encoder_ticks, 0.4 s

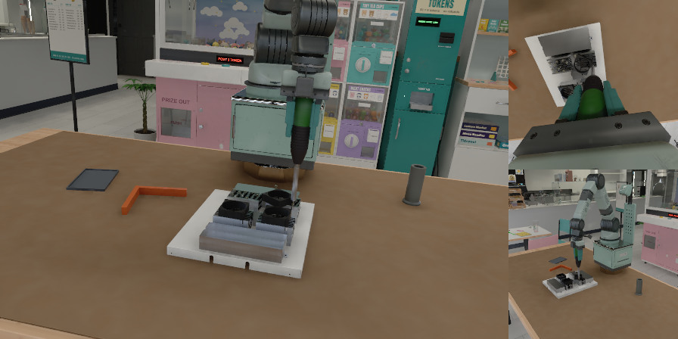R joints -16 24 3 122 -3 34 21, 376 95 228, 0 0 -100, 0 100 0, 38. Camera 1210 152 428, -93 -17 -33, -20 98 7
1870,2322,2086,3435,2017,2433,2283,38

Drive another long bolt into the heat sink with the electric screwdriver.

1871,2326,2085,3437,2021,2428,2288,27
